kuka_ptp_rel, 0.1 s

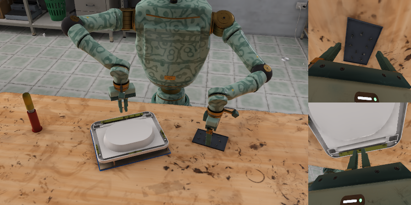R joints 115 39 -123 111 115 -76 63, 462 -189 121, 1 0 -100, 44 -90 0, 12. L joints 62 41 -66 98 98 -111 -19, 490 217 37, 0 0 -100, 96 -28 0, 106. Torso joints 280. Base. Camera 1470 75 937, -79 -10 -60, -12 99 0

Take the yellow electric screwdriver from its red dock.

L: PTP_REL {A1 0.46, A2 0.12, A3 -0.07, A4 0.30, A5 0.64, A6 -0.44, A7 0.45}
